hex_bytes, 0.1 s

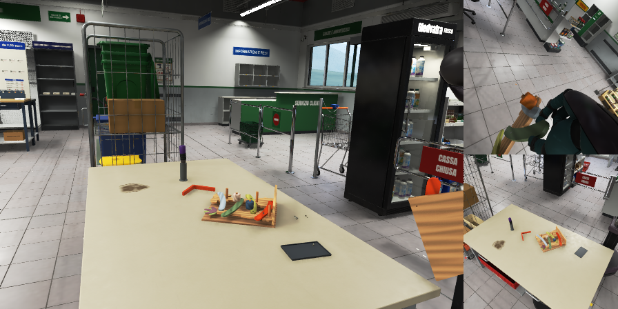R 567 161 620, 1 100 0, 85 0 -53, 10, tips 17 30 124, 18 65 125, 7 45 63, -10 43 56, -22 42 51. Base. Camera 573, 1 22 98, 100 -3 0

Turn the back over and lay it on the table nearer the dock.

7F9804803800800800FFF800800800800800800800800800800800800800800800800800800
